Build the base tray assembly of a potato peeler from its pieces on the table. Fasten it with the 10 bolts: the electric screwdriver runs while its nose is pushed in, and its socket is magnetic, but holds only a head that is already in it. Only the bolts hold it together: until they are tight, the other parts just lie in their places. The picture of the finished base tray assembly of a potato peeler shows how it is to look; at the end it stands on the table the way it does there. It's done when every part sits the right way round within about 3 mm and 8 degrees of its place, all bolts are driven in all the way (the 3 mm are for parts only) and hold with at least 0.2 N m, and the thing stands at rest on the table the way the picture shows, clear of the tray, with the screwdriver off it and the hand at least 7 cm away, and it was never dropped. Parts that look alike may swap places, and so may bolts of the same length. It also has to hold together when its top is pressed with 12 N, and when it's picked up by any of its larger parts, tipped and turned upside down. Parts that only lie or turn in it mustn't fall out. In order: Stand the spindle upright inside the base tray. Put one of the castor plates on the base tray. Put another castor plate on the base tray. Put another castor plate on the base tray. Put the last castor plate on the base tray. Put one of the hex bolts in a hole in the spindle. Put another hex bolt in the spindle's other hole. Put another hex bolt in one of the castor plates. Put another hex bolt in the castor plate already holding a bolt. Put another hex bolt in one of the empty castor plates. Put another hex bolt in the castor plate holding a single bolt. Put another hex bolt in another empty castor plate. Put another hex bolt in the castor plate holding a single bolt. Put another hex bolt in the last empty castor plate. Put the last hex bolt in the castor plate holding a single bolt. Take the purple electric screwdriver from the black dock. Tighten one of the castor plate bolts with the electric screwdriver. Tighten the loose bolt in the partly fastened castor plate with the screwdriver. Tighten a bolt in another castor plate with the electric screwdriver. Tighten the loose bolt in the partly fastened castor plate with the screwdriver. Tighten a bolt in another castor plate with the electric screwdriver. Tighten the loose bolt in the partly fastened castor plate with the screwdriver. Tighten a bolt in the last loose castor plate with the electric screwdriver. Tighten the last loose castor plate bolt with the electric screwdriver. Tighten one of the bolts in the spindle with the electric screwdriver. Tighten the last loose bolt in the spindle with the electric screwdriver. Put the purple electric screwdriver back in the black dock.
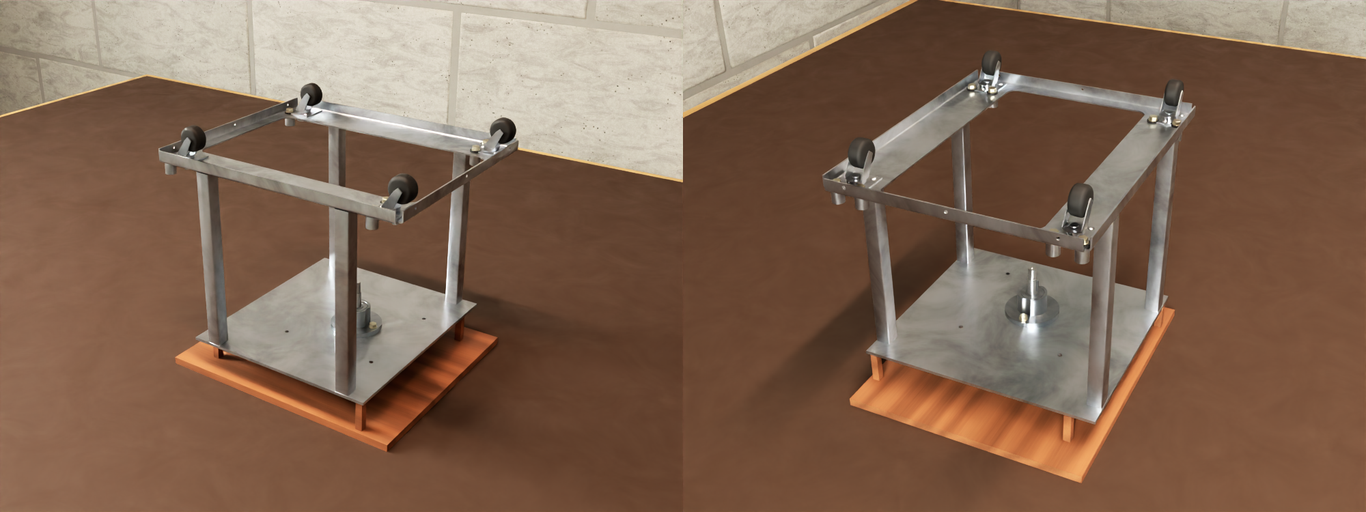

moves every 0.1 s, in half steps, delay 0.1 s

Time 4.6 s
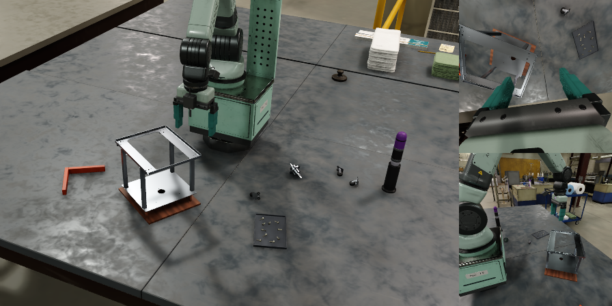C532 R483687580500600500592500461094e495582647

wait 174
R508504504500498500500
R518510512500494500500
R537520520500488500500
R554530528500482500500
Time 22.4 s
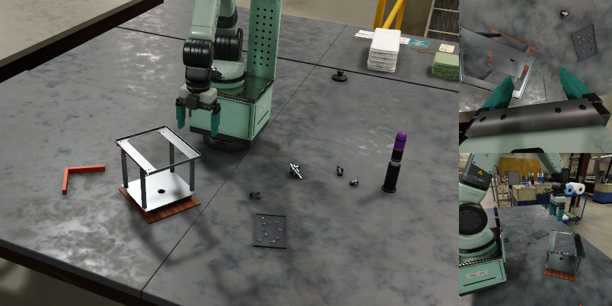C532 R486688582500600500593500464094e495582647

R568538533500478500500
R577544539500474500460
R579544542500474500460
R580544543500474500460
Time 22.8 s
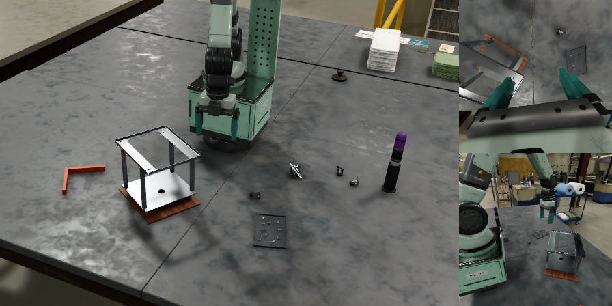C532 R498695588500600500597500478094e499581648

R583546544500474500472
R583548544500472500500
R583546544500474500500
R582546542502474499500
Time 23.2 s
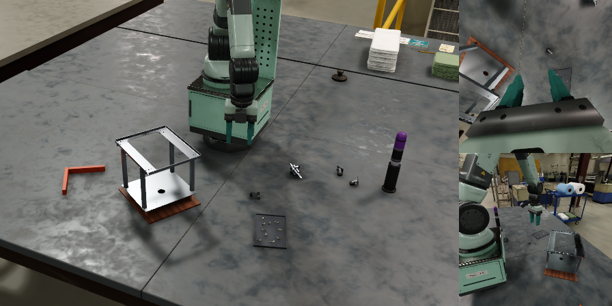C532 R517706598499600500600501499052e506582647

R582546542502474499500
R581544541500474500500
R580544543499474498500
R583546544499472498500
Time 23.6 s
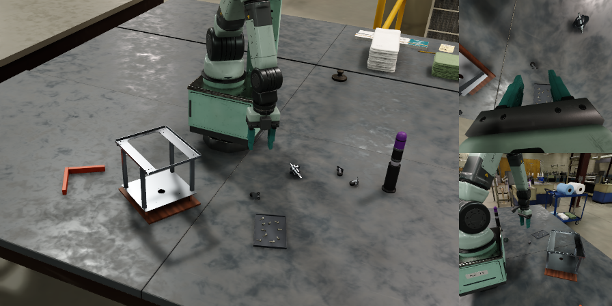C532 R535716607499600500598501519052e515586643

R580546543500474500500
R582546542500474500500
R582546542500472500500
R579544542500474500500
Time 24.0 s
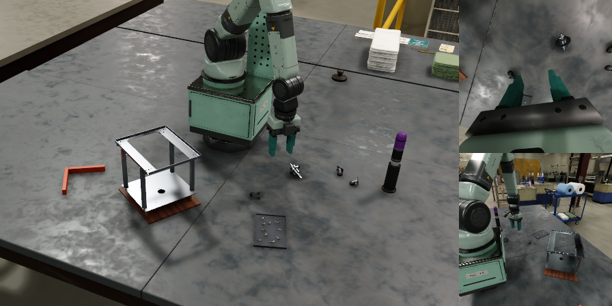C532 R550725615499600500593501535052e530591640

R578540540502476499500
R570536536500478497500
R550528526499484498500
R534520517500488500500
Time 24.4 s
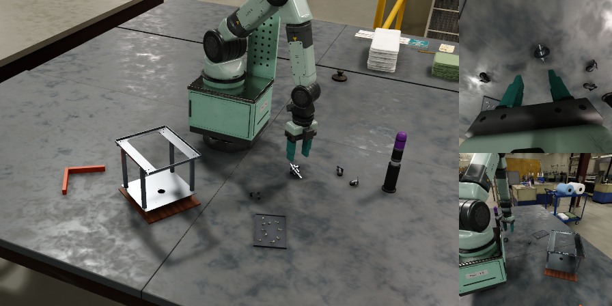C532 R568734624500600500585500553052e544598641

R519510509
hold
hold
hold
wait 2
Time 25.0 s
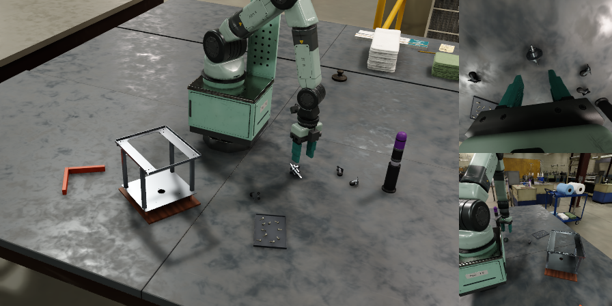C532 R571736626499600500583500556052e548601641

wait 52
R500500500501510502500
R498502501504522502500
R498504501507538503500
R498504501509556506500
R498506501511572509500
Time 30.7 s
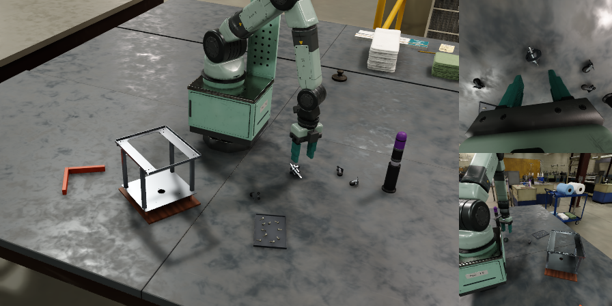C532 R571736626499600503590500543052e548601641

R497506502513582511500
R497506502512586513500
R497506502512586516500
R498508501511584519500
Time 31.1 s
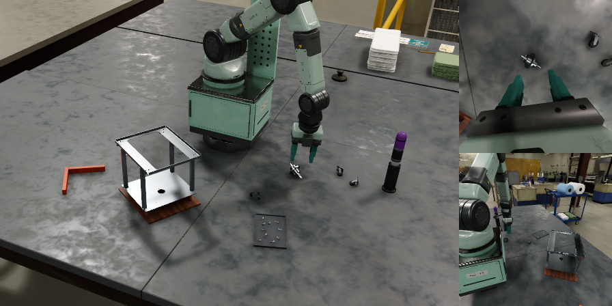C532 R570738626495599513599507487052e550604639

R498508501511584522500
R497506502510584525500
R497506502509580526500
R497506502507580527500
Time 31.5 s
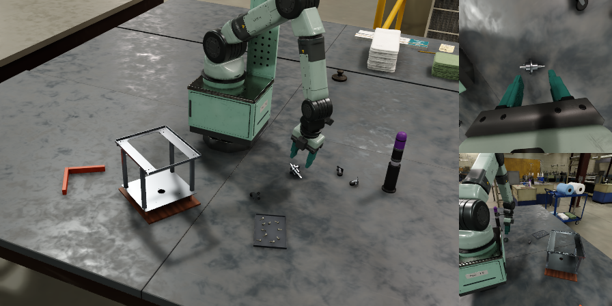C532 R570739627492597524576521439052e555608639

R498506501507578530500
R498506501506578533500
R497508502504576534500
R497508502504574536500
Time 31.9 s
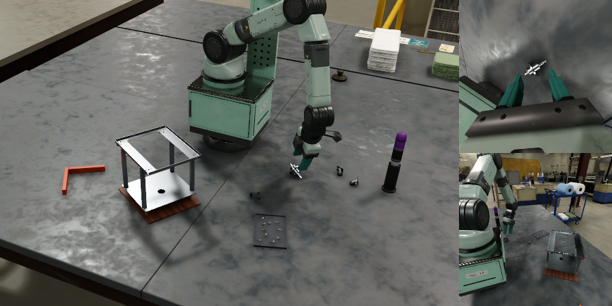C532 R569740627489593535524536410052e561613640

R497508502505574538500
R498506501504572539500
R497506502502570540500
R497510507502562538500
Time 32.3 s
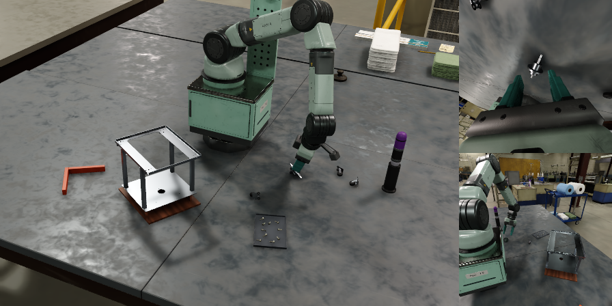C532 R568742627486588546456536418052e567620642

R497514507503556535500
R497516510501540526500
R495518511500526517500
R495518511501512509500
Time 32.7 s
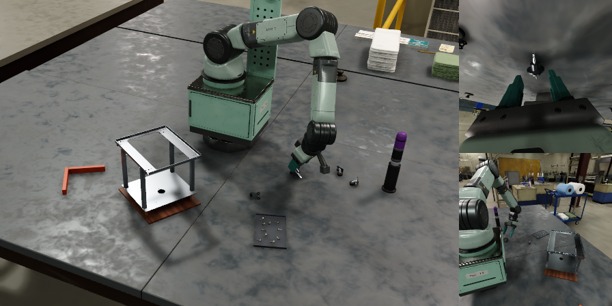C532 R568744629484583553421521443052e571627642

R497514510
R499508506
hold
hold
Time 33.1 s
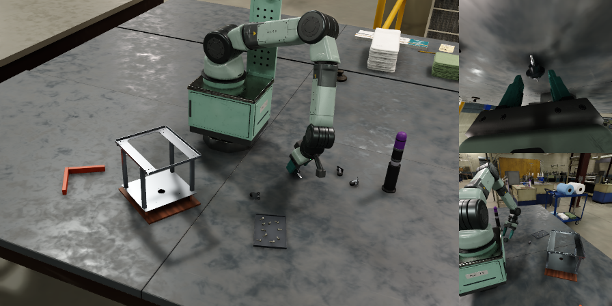C532 R567747631484582554417518448052e573630642

hold
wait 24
R498504501
R498508504500498500500
R497514510500496500500
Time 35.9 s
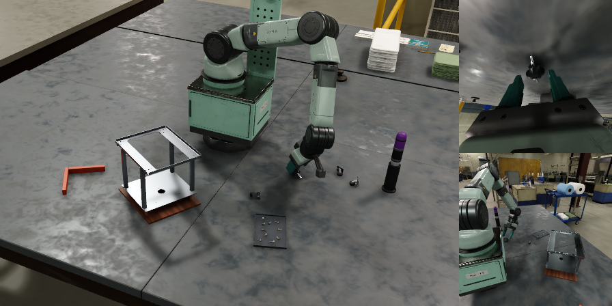C532 R567748631484582554417519447052e573630642

R497518512500494500500
R497518512
R497514510
R497510507
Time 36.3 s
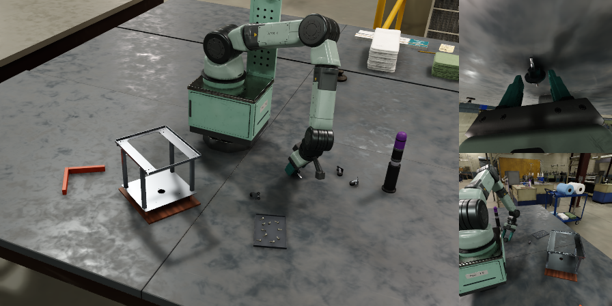C532 R566751633482582554419519445052e574632642

R500506503
hold
R500500500499500498460
R500500500500500500460
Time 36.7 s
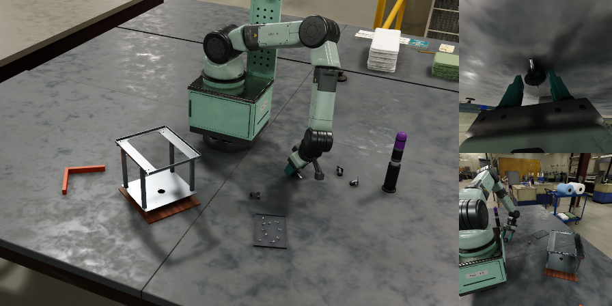C532 R566752634482582554419519445052e574633642

R500500500500500500460
R500500500500500500490
R500500500500500500490
R500500500500500500490
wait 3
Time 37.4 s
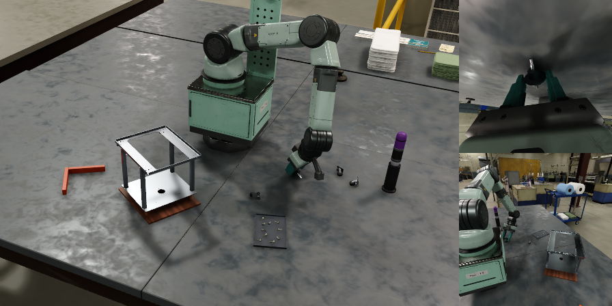C532 R566752634483583554419519445042e574633642

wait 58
R500498500
R500490500
R498480497499498498500
R496474491499492491500
R493474476496484481500
R486480460494476467500
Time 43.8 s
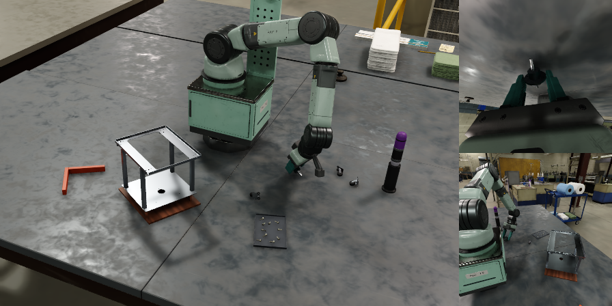C532 R566749633483583553421520443042e573629643

R482488447491468457500
R480498441488460449500
R478502435483454446500
R476504431479452444500
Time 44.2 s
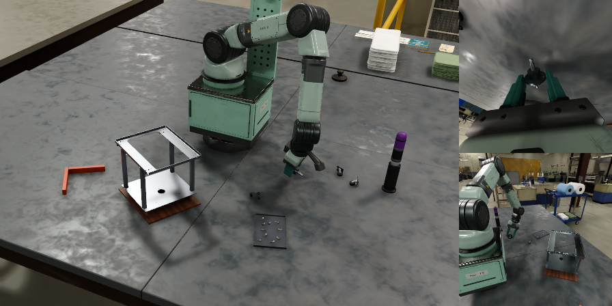C532 R562746623498589545444536425042e561622634

R477504433477454447500
R476504429474452447500
R479502429471452449500
R478502427467452450500
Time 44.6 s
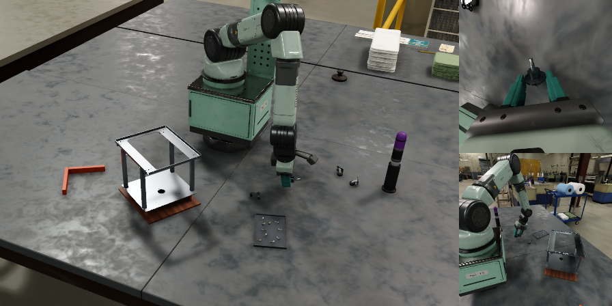C532 R558748611517592535483537409042e540618620

R479506434467456454500
R480510441469460461500
R486514456475468469500
R493516473483480480500
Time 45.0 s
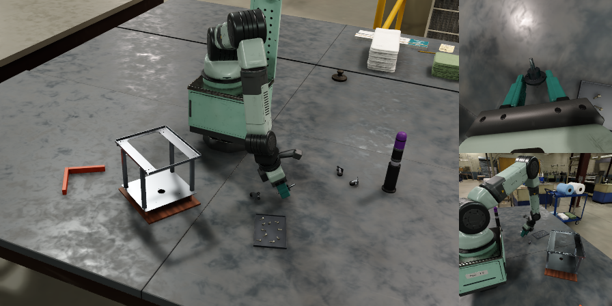C532 R553749595541588522528511405042e514622610

R496518483492490489500
R498518494
R500512500
R501508502
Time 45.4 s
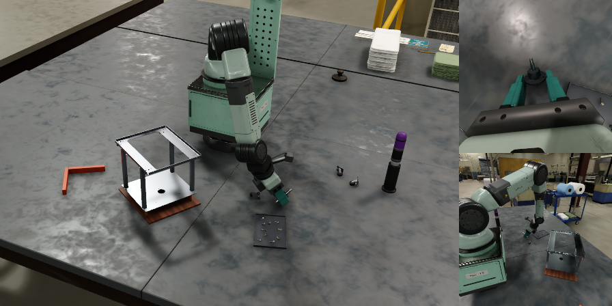C532 R552753591548586520538500407042e505628607

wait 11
R500500500
R500502500
hold
hold
hold
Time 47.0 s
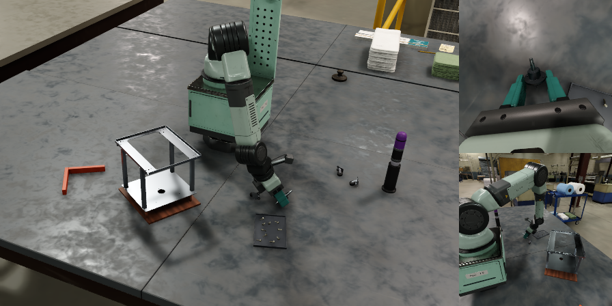C532 R552754591548586520537500407042e506629606

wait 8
R500500500
hold
R500500500500500500514
R500500500500500500504
hold
hold
R500500500500500500506
hold
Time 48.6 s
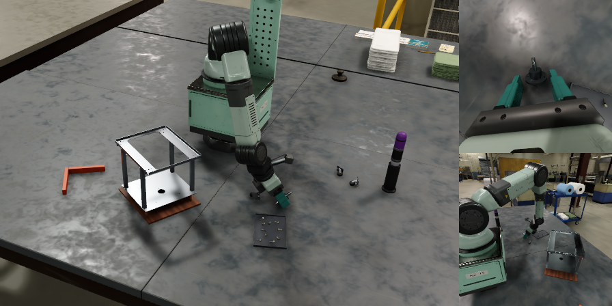C532 R552754591548586520537500407056e505629606

hold
hold
hold
hold
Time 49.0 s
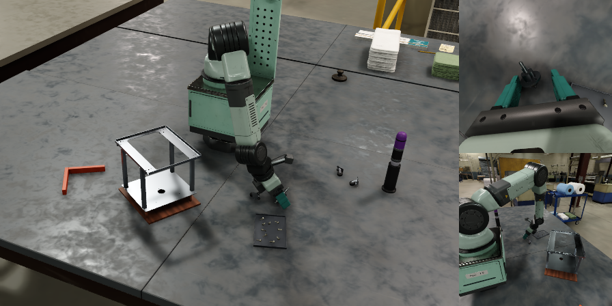C532 R552754591548586520537500407062e506629606

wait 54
R498500501
R495496503
R493490507
R490482510
R489470508
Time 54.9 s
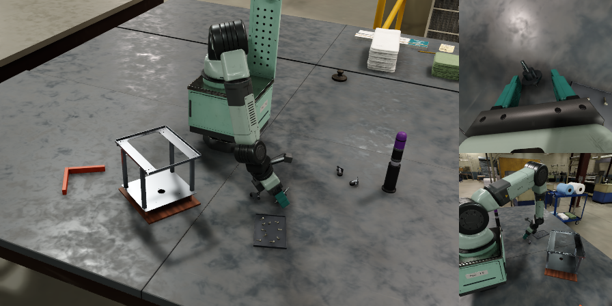C532 R551753592548586520537500407062e505628607

R491460504
R494456502497494507500
R500456500493488515500
R505460504490480527500
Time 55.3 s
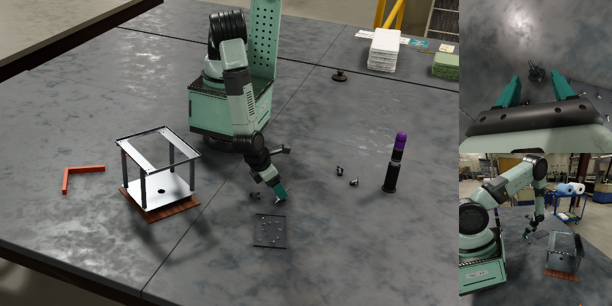C532 R549746593547586519537500407062e505620610

R509470506486470539500
R513476508482462550500
R517480507479458557500
R519488506477456561500
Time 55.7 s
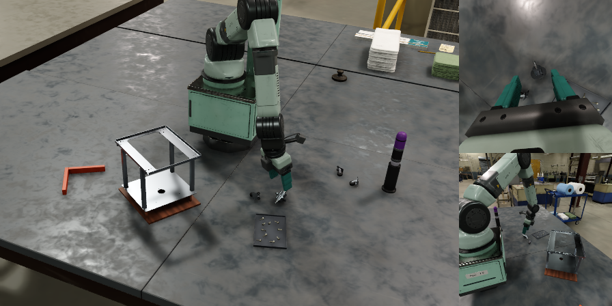C532 R551738594518597517556504417062e528610621

R516500506477456561500
R513514505476456559500
R514526502474454560500
R511534502476456559500
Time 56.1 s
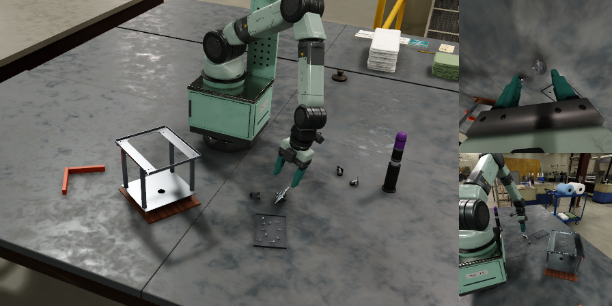C532 R554738595473596500574520436062e562614641

R511538502479458557474
R504534499481466546500
R499528498486474532500
R495520496491486519500
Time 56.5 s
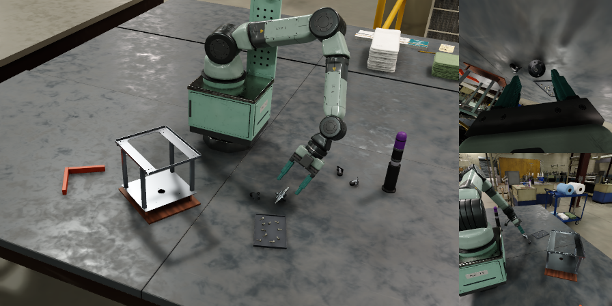C532 R556745595443578474578542454061e585635662

R493516497
R496508498500498503500
R497504500
hold
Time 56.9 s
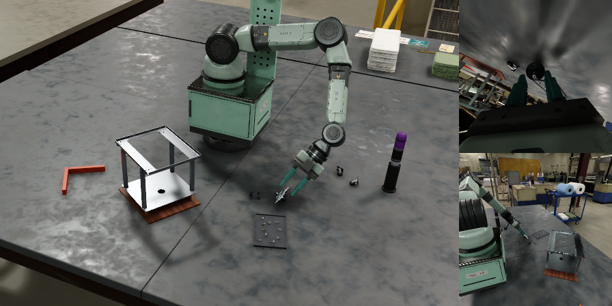C532 R555748595438572467577547458036e588643666

hold
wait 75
R500500500500500500493
R497504500
R494508499500498500500
